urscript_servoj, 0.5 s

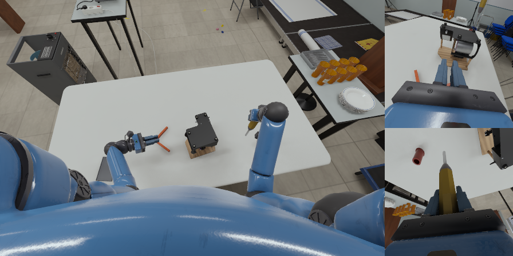R joints 6 3 122 0 -98 -3, 514 -260 327, 45 -4 -89, 5 100 -2, 36. L joints 41 -1 72 71 -97 69, 426 238 173, 46 -84 -28, -88 -48 0, 14. Torso joints 831. Base. Camera 94 6 977, 46 4 -89, 9 -100 0
servoj([0.1054, 0.0472, 2.1355, 0.0076, -1.7141, -0.0589]) # right
rq_move(156) # right
servoj([0.7094, -0.0092, 1.2592, 1.2397, -1.6851, 1.1984]) # left
rq_move(218) # left
set_torso([0.831])
set_base([0.000, 0.000, 0.0000])

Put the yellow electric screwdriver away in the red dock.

servoj([0.3230, 0.1451, 1.9266, -0.0036, -1.5950, -0.0022]) # right
rq_move(183) # right
servoj([0.7105, -0.0097, 1.2592, 1.2400, -1.6858, 1.1971]) # left
